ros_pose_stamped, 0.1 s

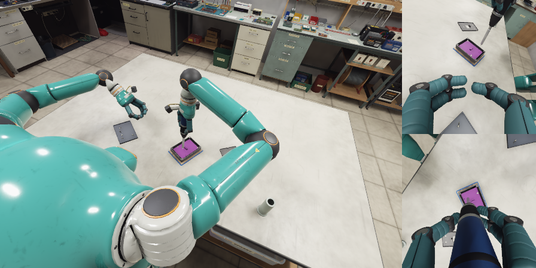R 442 -84 978, 1 8 -100, 72 69 7, 27, tips 0 -23 144, 12 21 146, -12 21 146. L 473 153 913, -1 -76 -66, -95 -19 23, 7, tips 0 12 129, 12 -11 130, -12 -11 131. Base. Camera -33 -307 1530, 64 20 -74, 38 -92 8
right_pose: {position: {x: 0.4420, y: -0.0838, z: 0.9784}, orientation: {x: -0.394, y: -0.918, z: -0.041, w: 0.011}}
right_gripper: {position: 0.0268}
right_thumb: {thumb_x: 0.0000, thumb_y: -0.0225, thumb_z: 0.1444}
right_index: {index_x: 0.0115, index_y: 0.0214, index_z: 0.1461}
right_middle: {middle_x: -0.0115, middle_y: 0.0214, middle_z: 0.1458}
left_pose: {position: {x: 0.4734, y: 0.1526, z: 0.9130}, orientation: {x: 0.731, y: -0.541, z: 0.241, w: 0.338}}
left_gripper: {position: 0.0066}
left_thumb: {thumb_x: 0.0000, thumb_y: 0.0125, thumb_z: 0.1294}
left_index: {index_x: 0.0115, index_y: -0.0113, index_z: 0.1305}
left_middle: {middle_x: -0.0115, middle_y: -0.0112, middle_z: 0.1310}
base: {forward: 0.0000, left: 0.0000, turn_left: 0.000}

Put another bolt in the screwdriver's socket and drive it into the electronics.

right_pose: {position: {x: 0.4372, y: -0.0930, z: 0.9556}, orientation: {x: -0.385, y: -0.923, z: -0.020, w: 0.002}}
right_gripper: {position: 0.0120}
right_thumb: {thumb_x: 0.0000, thumb_y: 0.0082, thumb_z: 0.1295}
right_index: {index_x: 0.0115, index_y: -0.0027, index_z: 0.1361}
right_middle: {middle_x: -0.0115, middle_y: -0.0036, middle_z: 0.1349}
left_pose: {position: {x: 0.4720, y: 0.1774, z: 0.9017}, orientation: {x: 0.667, y: -0.656, z: 0.242, w: 0.257}}
left_gripper: {position: 0.0056}
left_thumb: {thumb_x: 0.0000, thumb_y: 0.0115, thumb_z: 0.1294}
left_index: {index_x: 0.0115, index_y: -0.0115, index_z: 0.1307}
left_middle: {middle_x: -0.0115, middle_y: -0.0111, middle_z: 0.1311}
base: {forward: 0.0000, left: -0.0002, turn_left: 0.000}
